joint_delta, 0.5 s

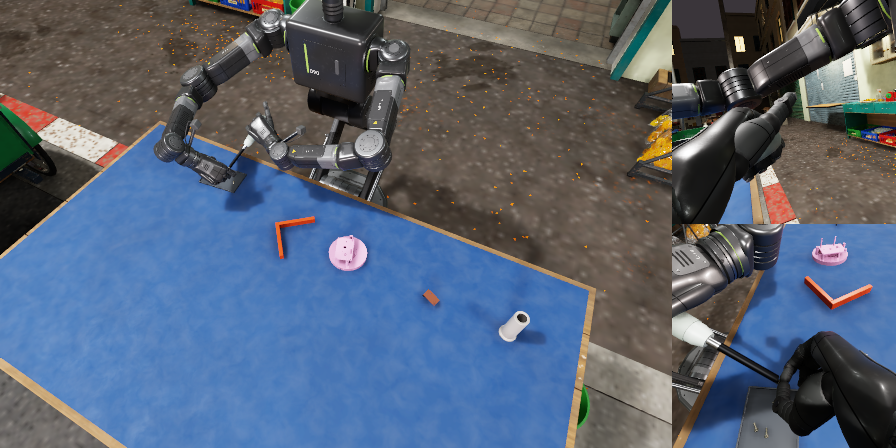R joints 72 31 -68 60 109 -99 -41, 470 -181 88, -60 -10 -80, 10 97 -20, 0, tips 18 39 106, 19 51 108, 6 45 63, -11 43 56, -22 42 51. L joints 77 16 -103 92 -4 42 97, 264 -160 146, -65 -51 -57, 1 74 -68, 0, tips 67 -95 80, 22 -47 86, 5 -38 78, -11 -36 74, -29 -47 75. Torso joints 252. Base. Camera 1132 586 1065, -52 -28 -81, -46 89 -1

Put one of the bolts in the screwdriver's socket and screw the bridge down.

R500501500502500501501500t501506497i501494496m500500500r500500500l500500500 L407514564498522500417500t498499501i500501495m500500495r500499496l500501498 B500500500
